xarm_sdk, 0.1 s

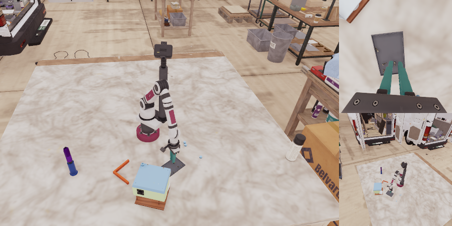R 130 306 49, -3 -3 -100, -41 -91 4, 14. Camera 1042 869 1292, -65 -43 -63, -57 82 3
arm.set_servo_cartesian([129.6, 306.5, 49.2, 177.9, 1.1, -24.0])
arm.set_gripper_position(150)

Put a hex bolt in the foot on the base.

arm.set_servo_cartesian([127.0, 308.2, 41.1, 178.9, 0.4, -19.9])
